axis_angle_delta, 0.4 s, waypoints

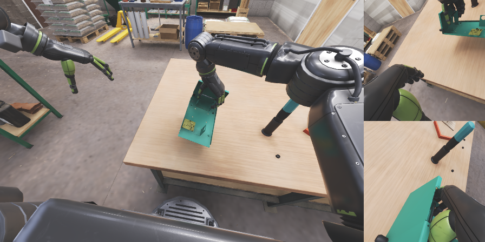R 537 -32 915, 4 26 -97, -9 -96 -26, 57, tips 16 12 125, 21 83 125, 4 84 126, -12 75 122, -28 77 109. L 425 371 1033, 0 0 -100, -77 64 -1, 96, tips 15 12 123, 21 -106 124, 4 -106 125, -13 -107 122, -28 -101 104. Base. Head 9 50. Camera 99 15 1288, 63 9 -77, 15 -99 0

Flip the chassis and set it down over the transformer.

right position: 0.0 2.8 0.1; rotation: 0.97 -0.11 -0.22 17.0; gripper: 4.2; thumb: 0.2 3.9 -1.1; index: -0.1 -2.6 -0.5; middle: 0.0 -1.7 -0.4; ring: 0.0 0.0 0.0; little: 0.0 0.0 0.0
left position: 0.0 0.0 0.0; thumb: 0.0 0.0 0.0; index: 0.0 0.0 0.0; middle: 0.0 0.0 0.0; ring: 0.0 0.0 0.0; little: 0.0 -0.3 -0.1
base: 0.0 0.0 0.0
